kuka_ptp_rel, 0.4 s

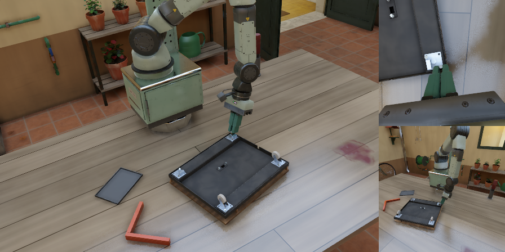R joints -51 50 -11 127 -29 15 -31, 286 139 59, 7 -31 -95, -97 -23 0, 6. Camera 1191 -469 869, -73 35 -58, 48 87 -9

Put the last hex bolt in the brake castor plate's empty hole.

PTP_REL {A1 -0.08, A2 0.35, A3 -0.07, A4 -0.11, A5 -0.01, A6 -0.24, A7 0.10}
GRIP(0.3)
